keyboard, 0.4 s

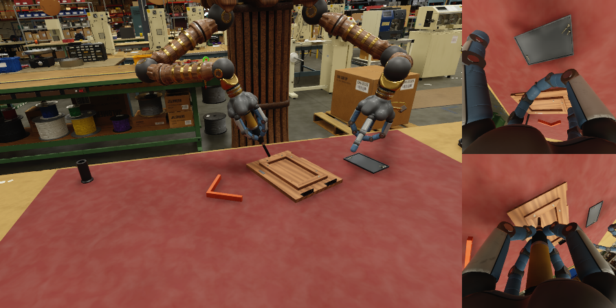R 83 437 1053, 43 90 -4, 73 -37 -57, 25, tips 0 -21 178, 23 1 178, 0 23 178, -22 1 179. L 494 472 1031, -24 96 11, 78 26 -56, 0, tips 0 8 163, 124 0 173, 0 -8 163, -123 0 173. Base. Camera 589, -2 44 90, 100 5 0

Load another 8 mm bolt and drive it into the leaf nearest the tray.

R> x15 L> a31 r1 w26 i14 q27 j5
